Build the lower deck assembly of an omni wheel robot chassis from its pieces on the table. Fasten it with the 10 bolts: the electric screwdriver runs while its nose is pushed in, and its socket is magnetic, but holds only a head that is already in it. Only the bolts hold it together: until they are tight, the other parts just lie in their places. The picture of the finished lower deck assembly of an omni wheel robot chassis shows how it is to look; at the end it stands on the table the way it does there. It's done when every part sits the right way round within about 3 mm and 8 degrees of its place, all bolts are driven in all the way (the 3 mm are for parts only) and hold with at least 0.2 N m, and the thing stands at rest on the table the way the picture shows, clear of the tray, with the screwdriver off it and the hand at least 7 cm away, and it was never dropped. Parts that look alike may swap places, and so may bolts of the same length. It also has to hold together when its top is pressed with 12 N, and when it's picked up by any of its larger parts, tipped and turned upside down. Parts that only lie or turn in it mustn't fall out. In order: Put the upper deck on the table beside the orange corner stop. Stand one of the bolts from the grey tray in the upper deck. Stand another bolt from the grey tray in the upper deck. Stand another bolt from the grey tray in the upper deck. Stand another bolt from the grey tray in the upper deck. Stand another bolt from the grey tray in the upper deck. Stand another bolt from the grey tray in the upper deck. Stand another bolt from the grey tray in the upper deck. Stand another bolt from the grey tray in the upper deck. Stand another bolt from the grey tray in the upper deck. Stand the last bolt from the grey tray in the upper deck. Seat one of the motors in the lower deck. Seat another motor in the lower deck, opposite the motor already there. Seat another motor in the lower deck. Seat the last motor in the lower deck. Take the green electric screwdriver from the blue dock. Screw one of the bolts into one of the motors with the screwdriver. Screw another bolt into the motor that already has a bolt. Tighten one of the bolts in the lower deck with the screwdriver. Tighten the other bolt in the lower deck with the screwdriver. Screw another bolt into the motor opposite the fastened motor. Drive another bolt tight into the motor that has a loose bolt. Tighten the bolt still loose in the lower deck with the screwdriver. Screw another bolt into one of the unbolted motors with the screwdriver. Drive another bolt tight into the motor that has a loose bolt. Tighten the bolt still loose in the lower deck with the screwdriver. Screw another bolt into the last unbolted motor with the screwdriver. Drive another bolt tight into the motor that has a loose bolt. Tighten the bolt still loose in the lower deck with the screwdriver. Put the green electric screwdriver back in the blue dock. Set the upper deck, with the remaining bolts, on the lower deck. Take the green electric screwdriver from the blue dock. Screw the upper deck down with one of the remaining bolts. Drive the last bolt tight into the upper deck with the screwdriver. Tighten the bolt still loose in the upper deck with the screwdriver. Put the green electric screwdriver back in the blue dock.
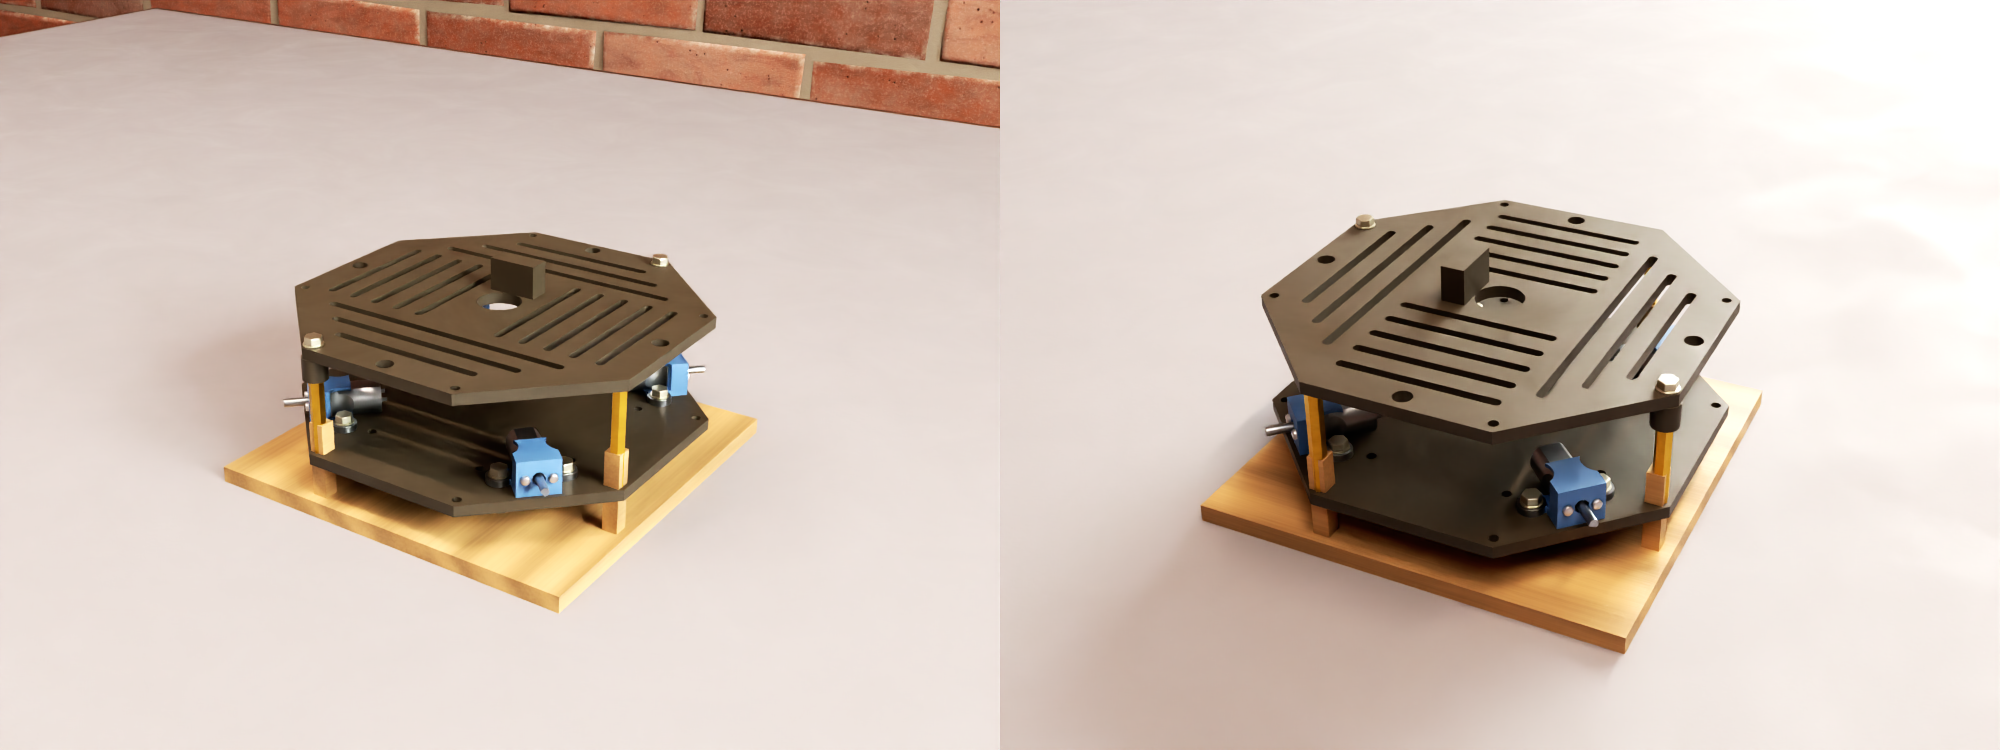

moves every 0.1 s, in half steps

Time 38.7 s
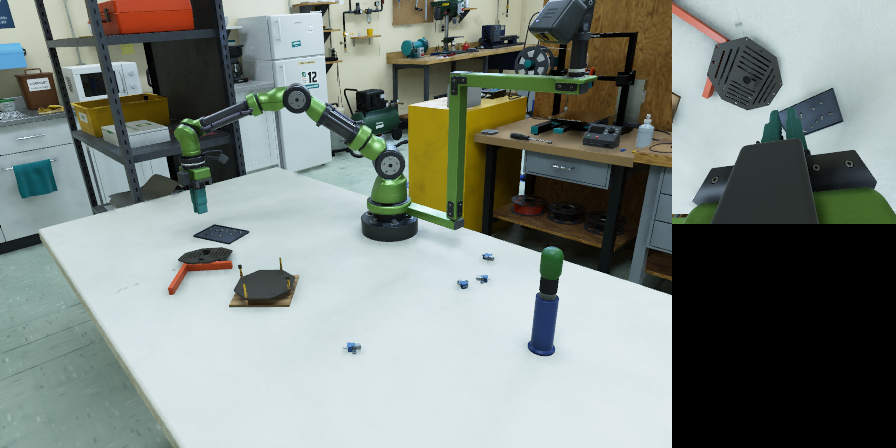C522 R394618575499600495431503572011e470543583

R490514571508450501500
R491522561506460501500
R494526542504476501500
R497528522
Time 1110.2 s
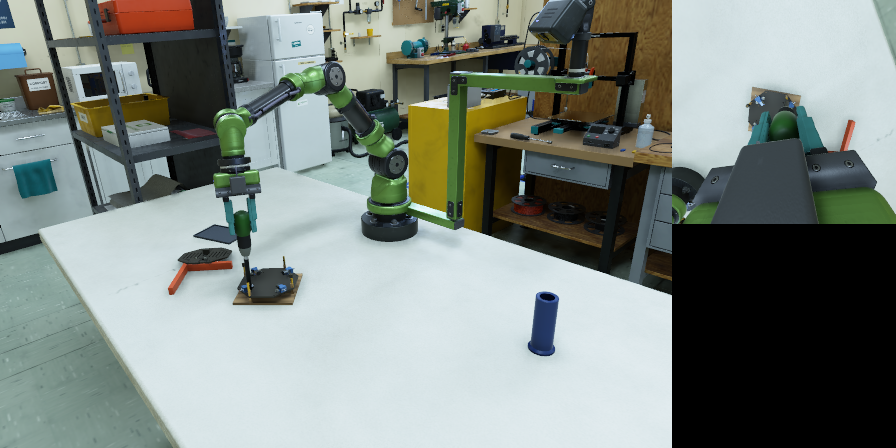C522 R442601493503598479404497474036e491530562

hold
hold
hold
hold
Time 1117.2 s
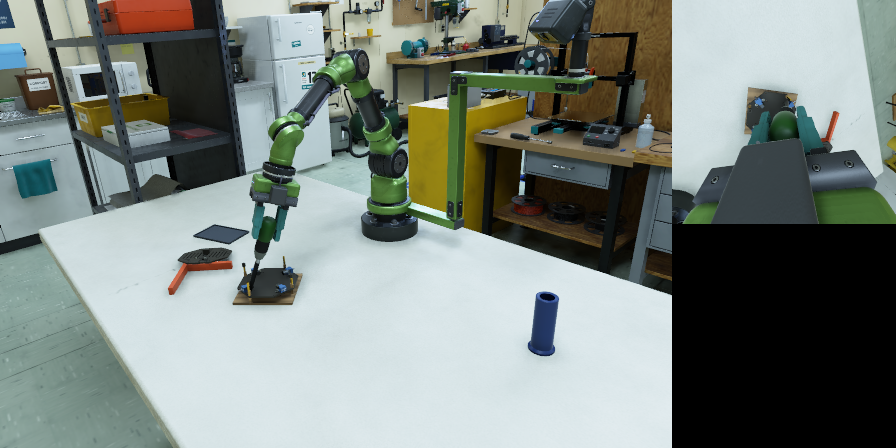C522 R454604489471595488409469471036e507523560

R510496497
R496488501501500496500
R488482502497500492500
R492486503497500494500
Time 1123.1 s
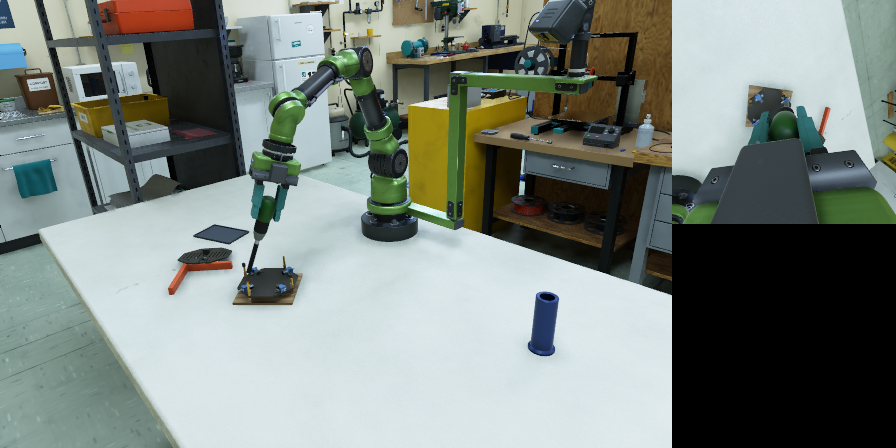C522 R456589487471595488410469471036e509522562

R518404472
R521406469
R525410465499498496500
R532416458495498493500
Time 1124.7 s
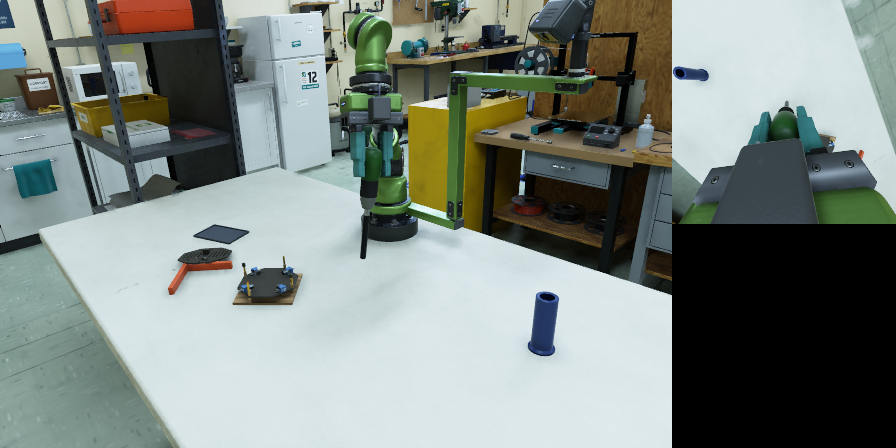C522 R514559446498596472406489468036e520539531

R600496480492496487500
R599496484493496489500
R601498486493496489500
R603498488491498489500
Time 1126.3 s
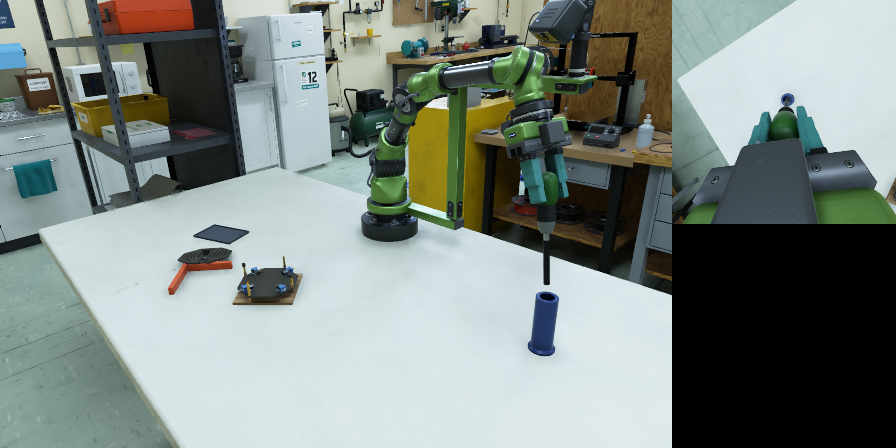C522 R586574444514592463406500465036e541539532

R500536498
R499534496
R501534494
R501530494
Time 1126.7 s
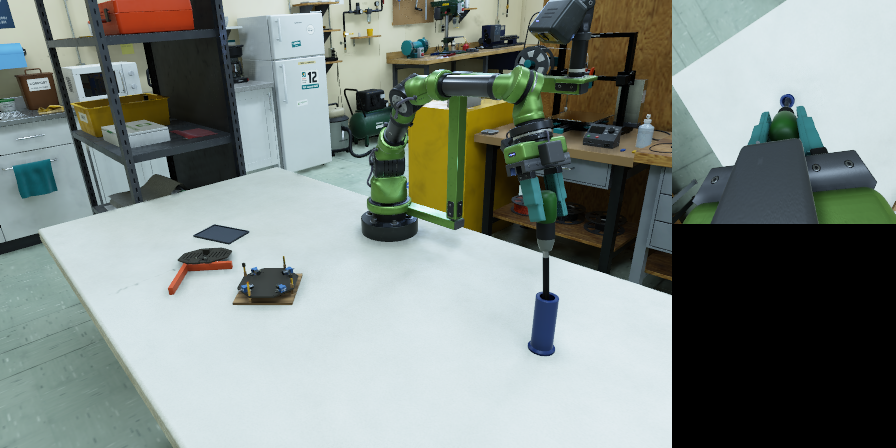C522 R586582443514592463406500465036e539539531

R501516494
R501504490
R504498488
R506498489
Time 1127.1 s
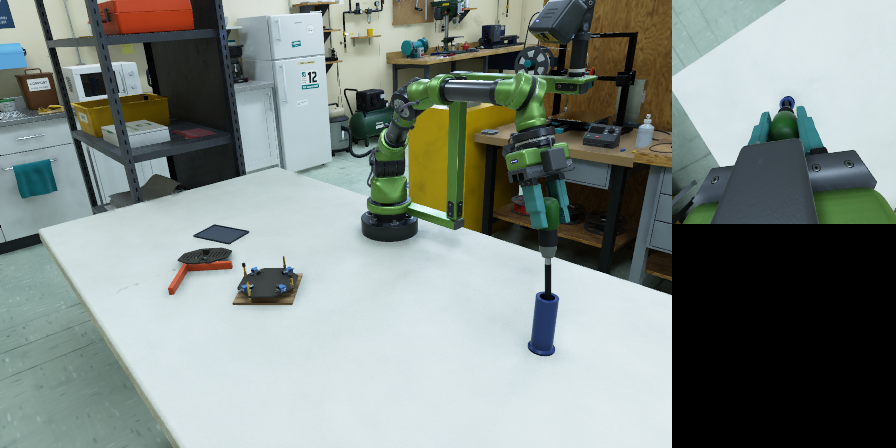C522 R587584441514592463406500465036e540541529

R506496489
R506496487
R506496485
R506496483e506516489
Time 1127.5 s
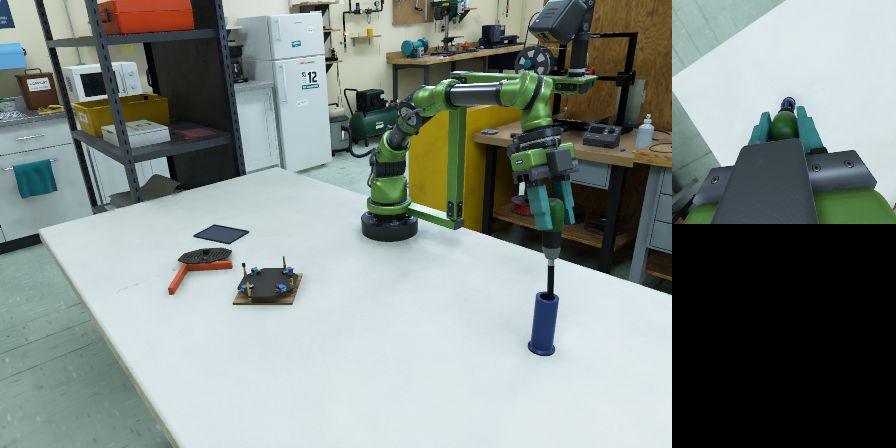C522 R588584439514593465407501465036e543545527

R506496483
R507494481
R507494481
R505494478494500497500
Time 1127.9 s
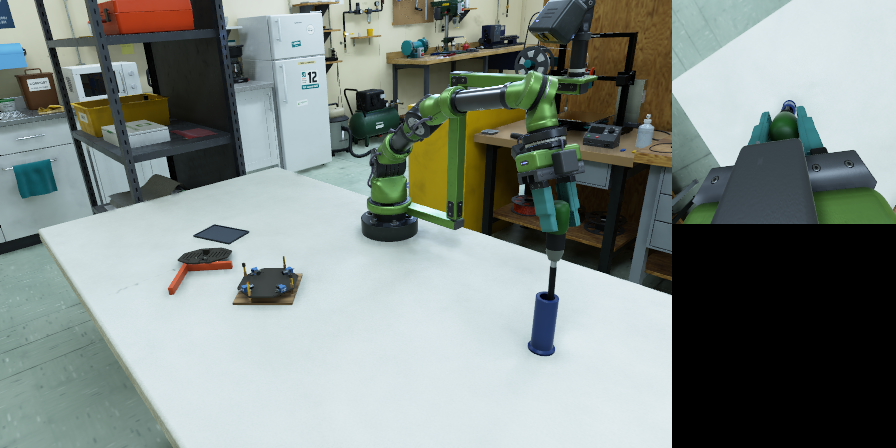C522 R589584436514593465406500465036e547550524

R507494479
R504496482
hold
hold
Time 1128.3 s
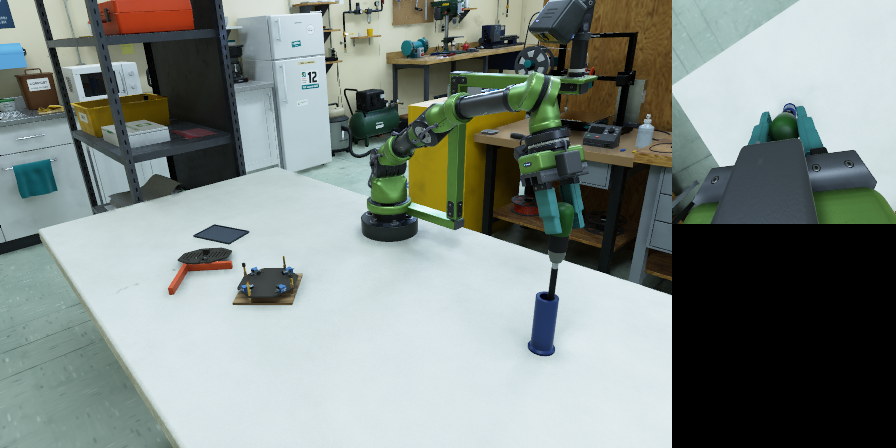C522 R589584434514592464406501465036e550554522

hold
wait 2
R501494496
R498494502
R497492508
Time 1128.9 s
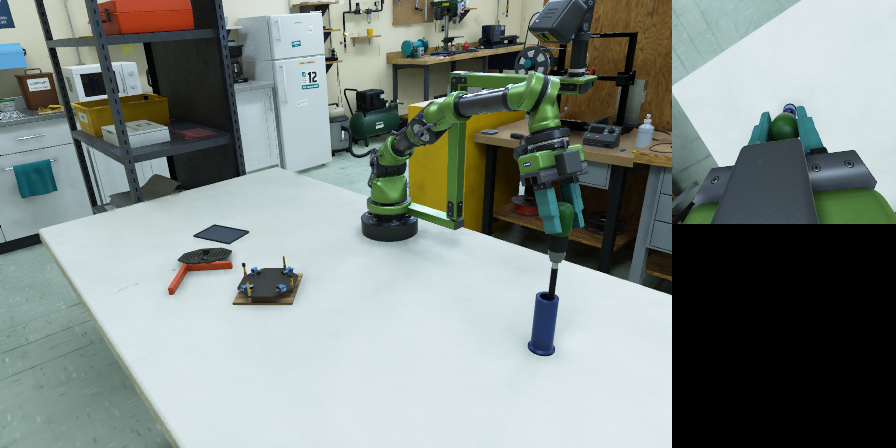C522 R589583434515592463406501465036e549552523

R494492513e468470510
R496504514
R499526508
R502544502
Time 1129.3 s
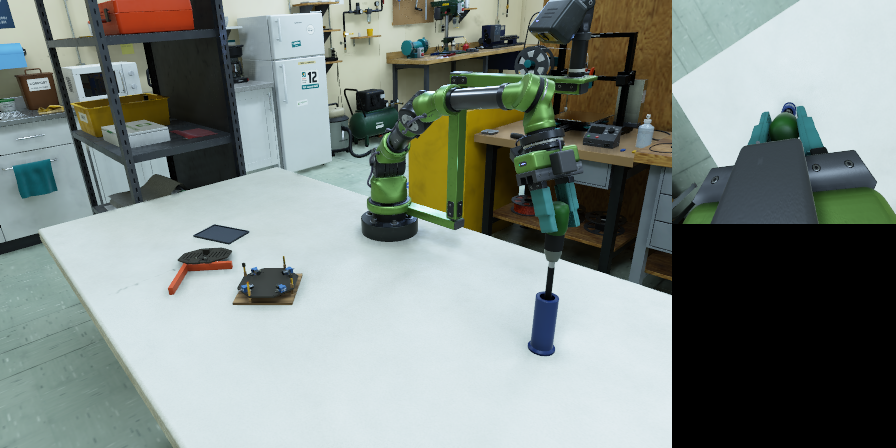C522 R589585436515591462406500465036e543547525

R500550500
R498550502
R498550502
R500542502
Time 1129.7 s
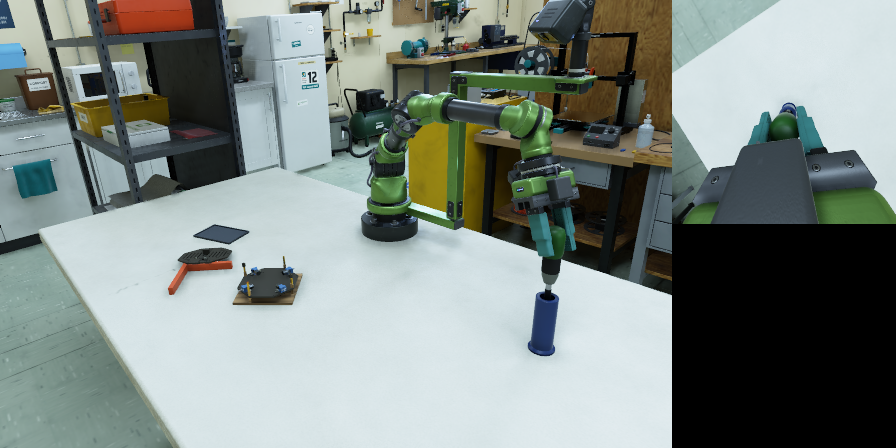C522 R588596436515591462406500465036e539547524

R500522500
hold
hold
hold
hold
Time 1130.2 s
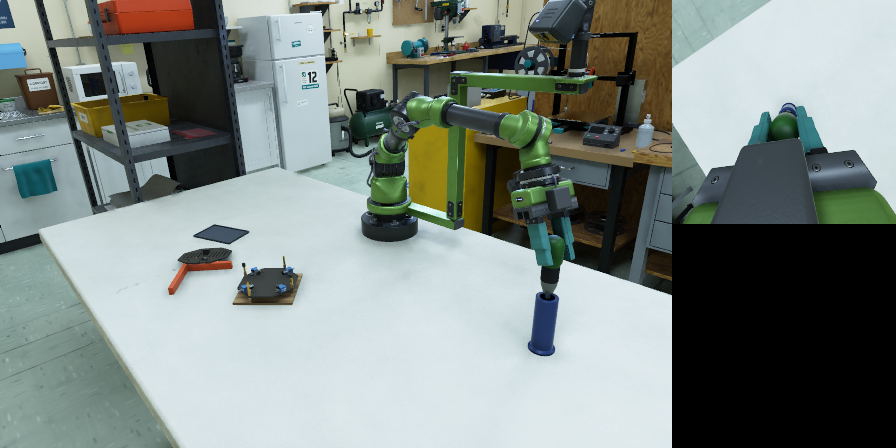C522 R588599436515591462406500465036e538548524

R500504502
R500520502
R500528502
R500520502
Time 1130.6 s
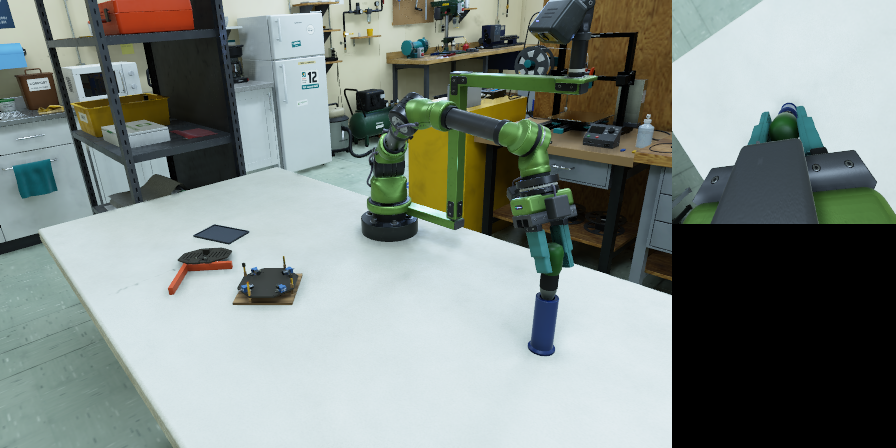C522 R588604437515591462406500465036e538548523

hold
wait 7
R500500500500500500526
hold
hold
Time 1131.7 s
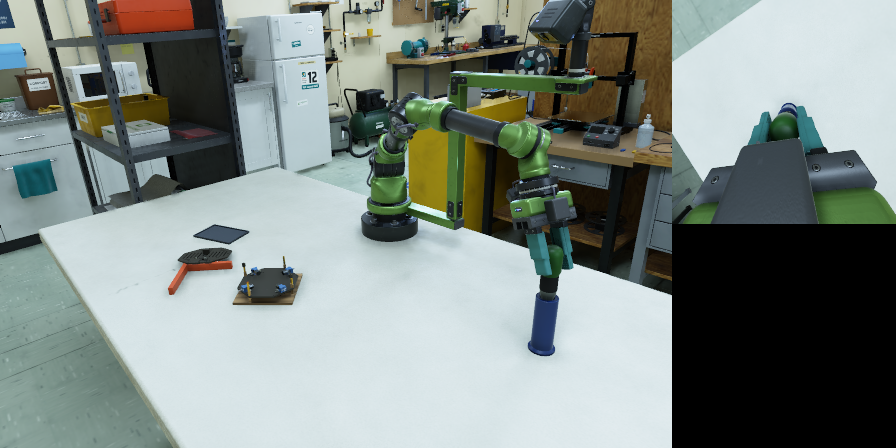C522 R588604437515591462406500465036e537548523

hold
hold
hold
hold
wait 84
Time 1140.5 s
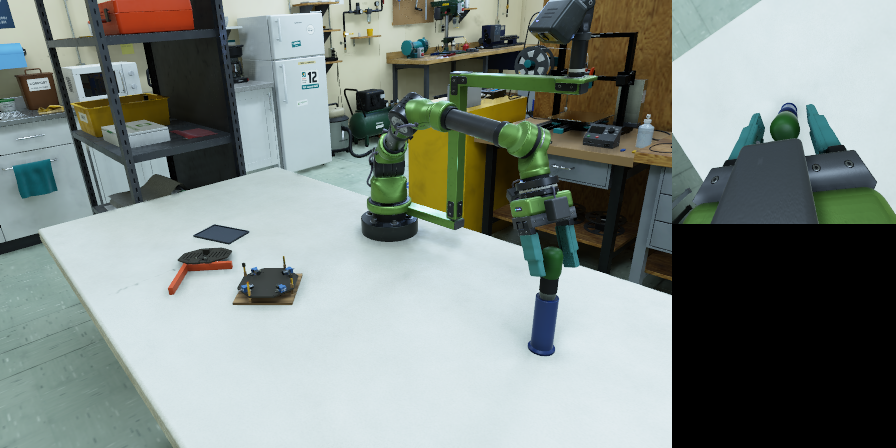C522 R588604437515591462406500465062e537548523

R500496500
R497476504
R497450508
R488426510502504500500
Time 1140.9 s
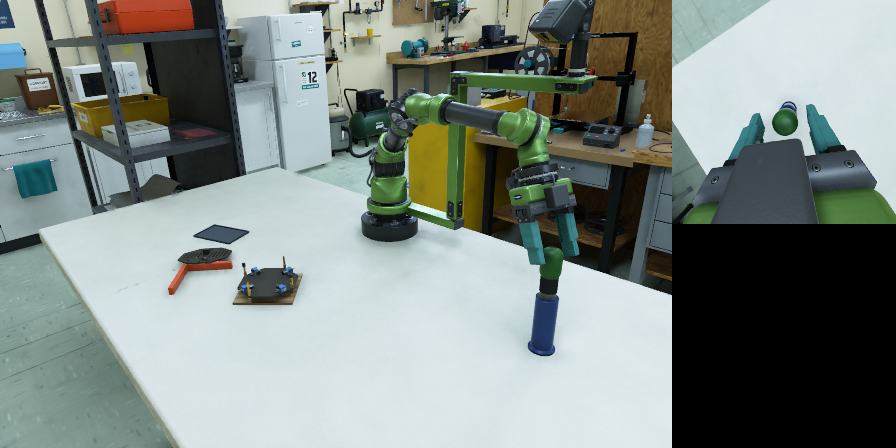C522 R588597438515591462406500465062e538546525

R477414509502508498500
R454422498505512495500
R429440488505516495464
R411462485507520495500
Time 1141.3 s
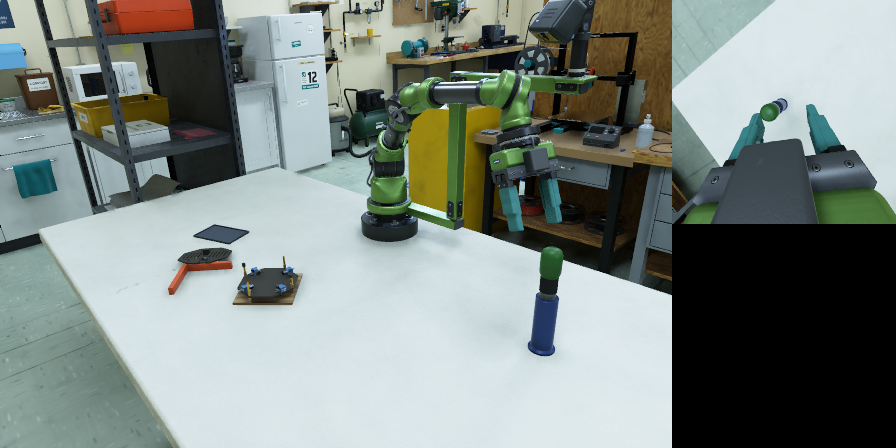C522 R576581437514592463403504475062e536543527

R403478488507520495500
R398490490505520495500
R398494494505520495500
R398498496505520495500
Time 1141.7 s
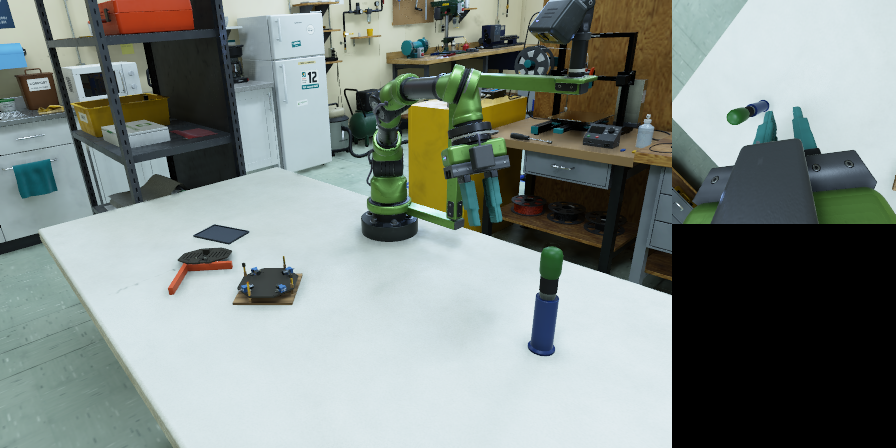C522 R554579436513593465401510490026e527541528

R397500498505520495500
R399502498507520495500
R399502498507520495500
R399500502505520495500
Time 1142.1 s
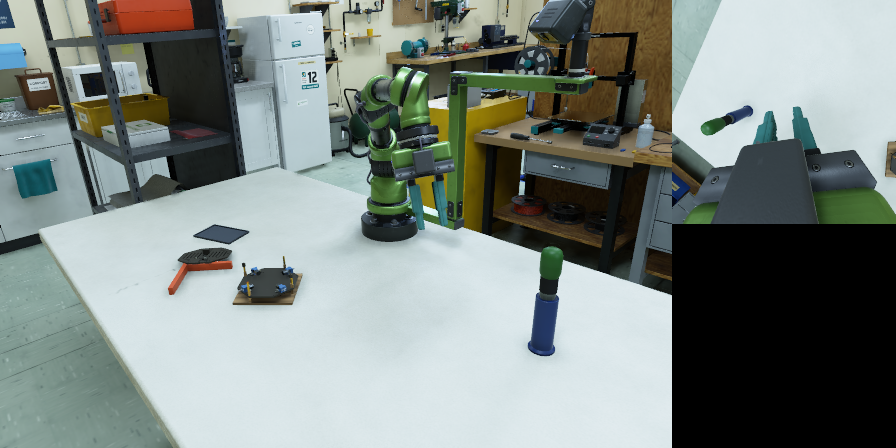C522 R532579436512594467401514505026e518541530

R398498508505520495500e454504508
R397498514505520497500
R398500520505520497500
R401500527505518495500
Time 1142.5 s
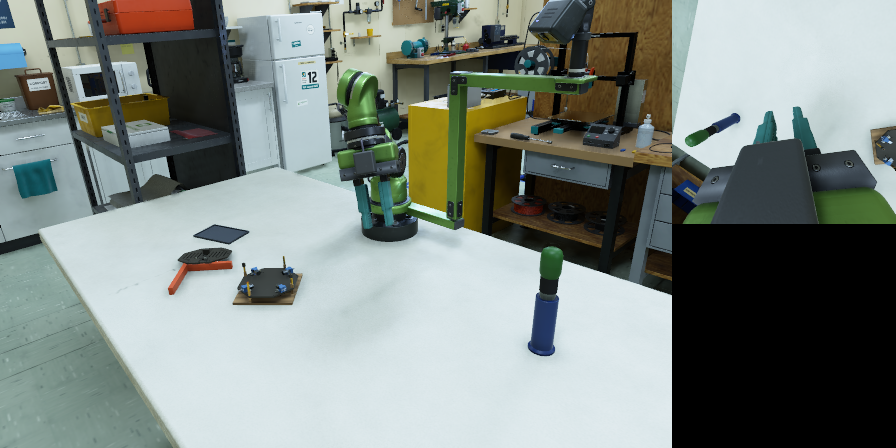C522 R510579439510594469404517520026e509541533

R401500530505520495500
R401500532505520497500
R402502535505520497500
R404500537505520495500
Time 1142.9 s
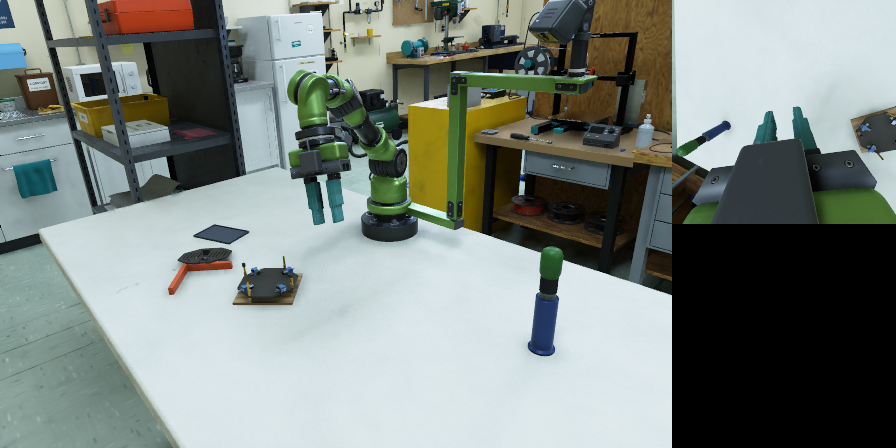C522 R489579447509595470408520535026e501539538

R402500537505520495500
R402500535505520497500
R406500537505520497500
R407500543505520497500
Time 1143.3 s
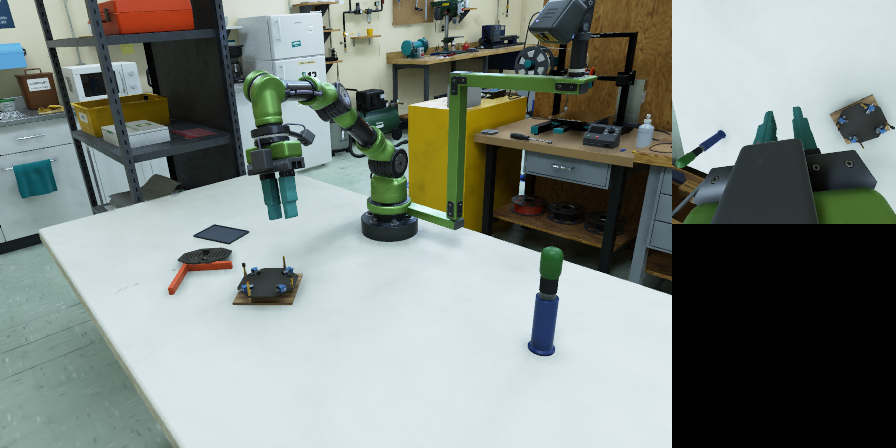C522 R468579455508596472416522549026e494541541

R408502552505520497500
R413502560505520497500
R418500567505520497500e467498536
R422500570505520497500
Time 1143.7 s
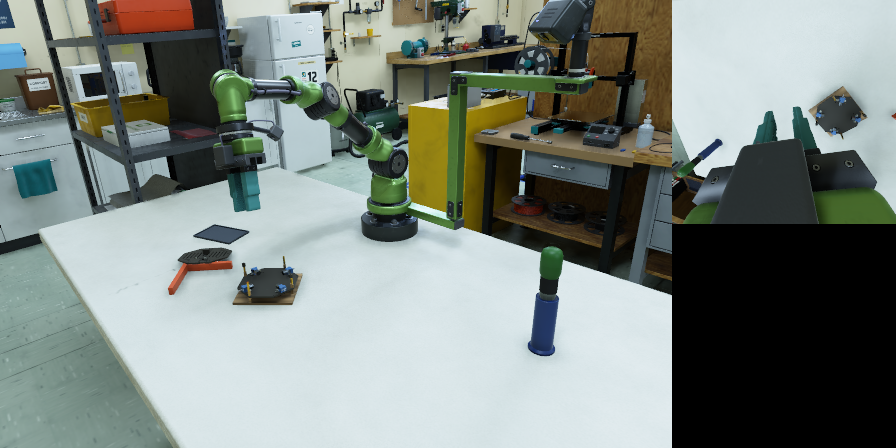C522 R450579469507596474424522562026e487541547

R424500570505520497500
R427500571505520497500
R431500571505522497500
R431502573505522497500
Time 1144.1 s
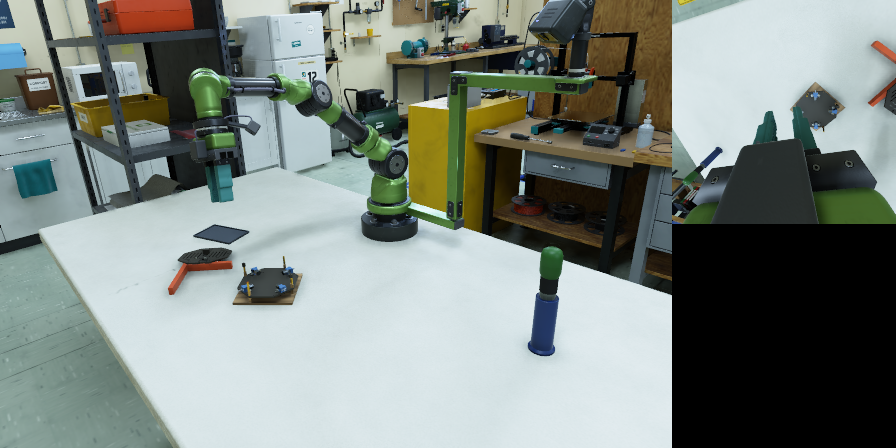C522 R435579485505597475436522573026e482540555

R429502577505520497500
R430502579505520497500
R434502582505520497500
R440500582505520497500
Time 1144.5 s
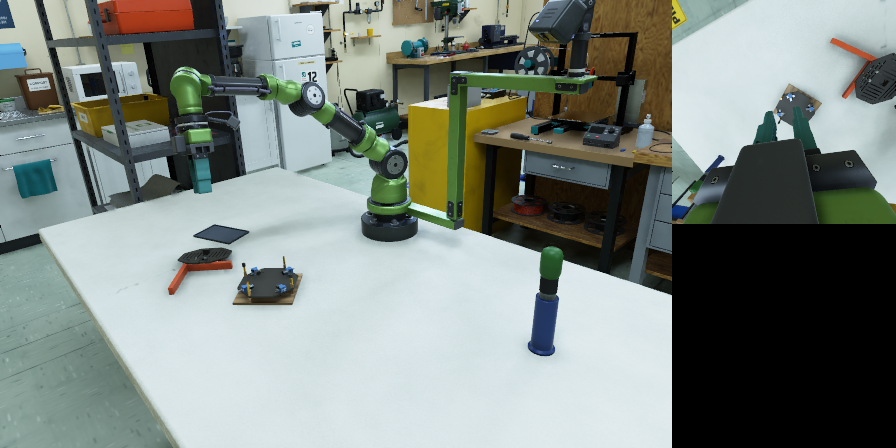C522 R422579500505597477447522582026e478541561

R448500586504520499500
R453498588504520499500
R457498593504520499500
R459502593503522496500
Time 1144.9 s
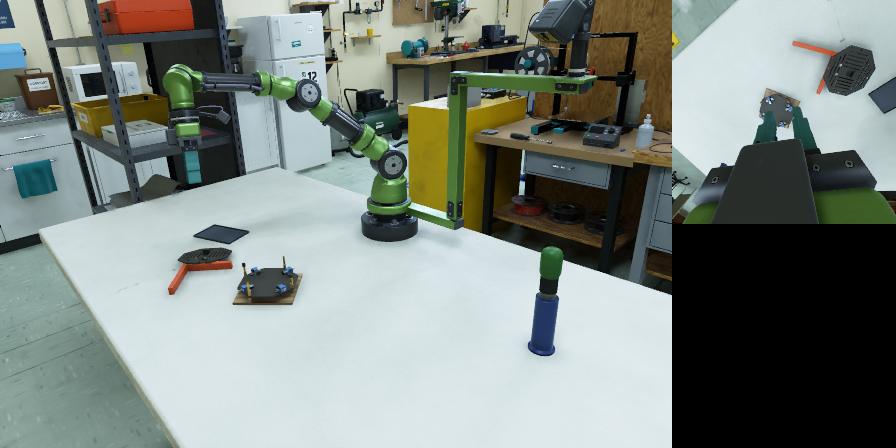C522 R410579522503598479462520590026e475540569

R459504593503522496500e486500544
R461514589505520497500
R464530586504520499500
R471554577504520499500
